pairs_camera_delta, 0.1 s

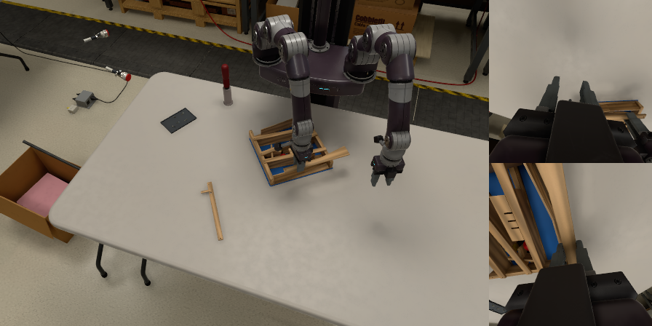R 216 11 1588, 4 62 78, 31 73 -60, 23. L 488 65 1429, 3 62 78, -100 7 -1, 42. Base. Camera 1372, -4 -62 -78

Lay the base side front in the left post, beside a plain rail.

R: position x=+0 y=-1 z=+0 rotation rx=+0.0 ry=-0.1 rz=+0.1 grip=-23 | L: position x=+0 y=-1 z=+0 | base forward=+3 left=-39 turn_left=+0.0
